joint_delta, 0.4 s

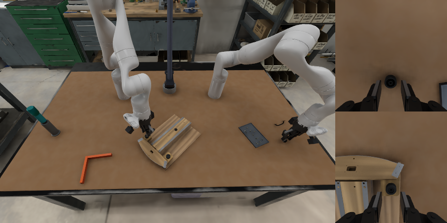R joints 27 31 1 107 -1 42 -71, 441 -136 104, 0 0 -100, -72 -70 0, 31. L joints -11 53 48 94 -47 55 -114, 453 647 41, 0 0 -100, 17 -99 0, 33. Camera 879 -33 772, -65 1 -76, 2 100 0

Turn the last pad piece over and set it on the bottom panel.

L496508494501493491505500
